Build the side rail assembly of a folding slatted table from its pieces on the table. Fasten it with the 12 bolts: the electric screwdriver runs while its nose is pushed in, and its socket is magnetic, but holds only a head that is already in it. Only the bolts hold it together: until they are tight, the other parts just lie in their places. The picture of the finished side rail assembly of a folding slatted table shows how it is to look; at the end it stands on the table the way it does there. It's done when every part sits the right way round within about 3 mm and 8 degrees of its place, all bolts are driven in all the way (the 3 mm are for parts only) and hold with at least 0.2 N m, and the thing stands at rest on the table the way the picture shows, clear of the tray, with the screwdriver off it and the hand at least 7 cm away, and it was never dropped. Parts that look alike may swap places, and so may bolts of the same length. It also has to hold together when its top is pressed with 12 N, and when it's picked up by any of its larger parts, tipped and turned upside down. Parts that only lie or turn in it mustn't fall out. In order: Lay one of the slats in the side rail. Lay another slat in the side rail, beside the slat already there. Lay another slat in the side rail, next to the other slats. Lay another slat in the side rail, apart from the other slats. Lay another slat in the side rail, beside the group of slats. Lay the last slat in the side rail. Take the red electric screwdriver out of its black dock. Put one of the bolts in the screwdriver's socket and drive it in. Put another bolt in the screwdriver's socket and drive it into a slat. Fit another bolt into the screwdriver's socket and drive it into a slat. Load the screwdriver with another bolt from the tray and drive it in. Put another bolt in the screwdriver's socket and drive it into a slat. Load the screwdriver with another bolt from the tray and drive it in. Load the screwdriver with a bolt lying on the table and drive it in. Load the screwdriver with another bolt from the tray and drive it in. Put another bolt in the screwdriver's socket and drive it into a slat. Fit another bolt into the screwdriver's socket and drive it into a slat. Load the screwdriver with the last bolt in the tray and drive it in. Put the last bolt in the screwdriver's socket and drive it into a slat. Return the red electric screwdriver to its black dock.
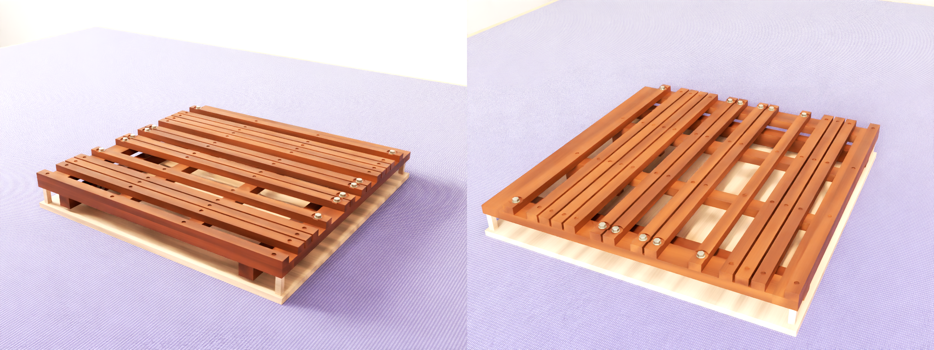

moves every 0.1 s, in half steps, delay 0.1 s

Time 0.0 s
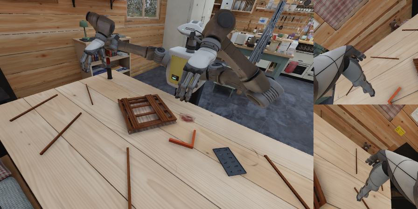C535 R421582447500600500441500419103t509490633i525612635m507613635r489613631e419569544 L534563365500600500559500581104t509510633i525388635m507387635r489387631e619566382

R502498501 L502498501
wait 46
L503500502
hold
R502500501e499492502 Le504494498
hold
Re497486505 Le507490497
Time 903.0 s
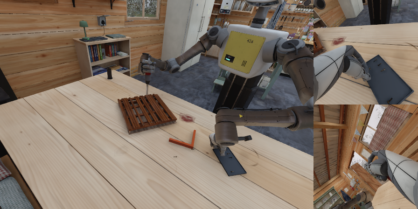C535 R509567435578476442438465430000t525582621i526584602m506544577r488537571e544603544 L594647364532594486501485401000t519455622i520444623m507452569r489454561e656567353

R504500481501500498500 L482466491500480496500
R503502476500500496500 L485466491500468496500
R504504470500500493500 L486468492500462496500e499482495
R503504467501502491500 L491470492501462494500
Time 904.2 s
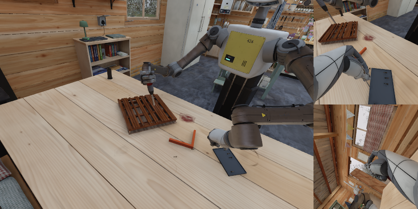C535 R508571414568456441430483431000t525582621i526584602m506544577r488537570e547606527 L586629360541589519566485426000t519455622i520444623m507452569r489454561e663559349

R498504464500504481500 L496472495505462496500
R500504465500504481500 L496472495504462498500
R500504465501502482500e502496469 L496472495505462499500
R501504463501502482500 L496472495505462499500
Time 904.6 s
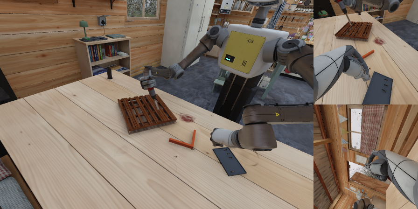C535 R507572406561448440427492432000t525582621i526584602m506544577r488537570e549607522 L585625359537587531581485444000t519455622i520444623m507452569r489454561e668556348

R499504462501502482500 L496472495507462497500
R500504465500502481500 L496472495507462497500
R500504465501502479500 L493472496505462499500
R500502465501502479500 L493472496506462501500e530480497
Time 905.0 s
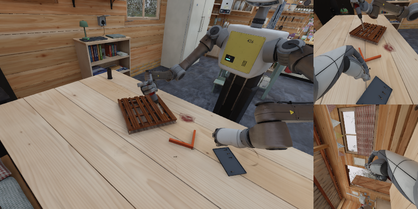C535 R506573397552439440426503433000t525582621i526584602m506544577r488537570e552606514 L584618358527585546595485471000t519455622i520444623m507452569r489454561e677552347

R500500465501502482500 L495472497506460501500
R500502465501502482500 L495474497507460500500
R501504463500502481500 L493476496507462500500
R499504462501502479500 L490476494506462501500
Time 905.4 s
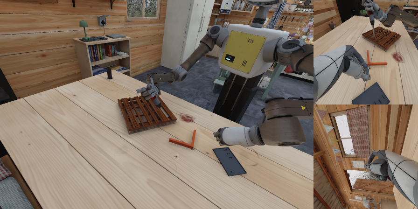C535 R506574389543433439426513434000t525582621i526584602m506544577r488537570e554605507 L581613357513582556599486499000t519455622i520444623m507452569r489454561e684547346

R501502463501502479500e503490467 L490478494505462503500
R500502465502502480500 L487482495505462503500
R502502466501502482500 L484488492505462503500
R503500464500502481500 L482496491505462503500e507486500
